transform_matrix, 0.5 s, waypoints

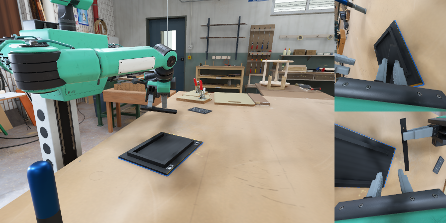R 542 36 202, -21 45 -87, -37 79 50, 35. L 431 99 149, 34 -72 -61, -43 45 -78, 14. Base. Camera 913 -687 391, -43 86 -28, 90 44 0
right matrix: -0.907 -0.365 -0.212 0.542 -0.422 0.787 0.450 0.036 0.002 0.497 -0.868 0.202; gripper: 0.035
left matrix: -0.838 -0.428 0.339 0.431 -0.523 0.455 -0.721 0.099 0.154 -0.781 -0.605 0.149; gripper: 0.014
base: 0.000 0.000 0.000

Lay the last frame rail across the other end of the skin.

right matrix: -0.906 -0.366 -0.212 0.542 -0.423 0.787 0.450 0.035 0.002 0.497 -0.868 0.202
left matrix: -0.905 -0.215 0.367 0.449 -0.426 0.454 -0.783 0.030 0.001 -0.865 -0.502 0.159; gripper: 0.000
base: 0.000 0.000 -0.001
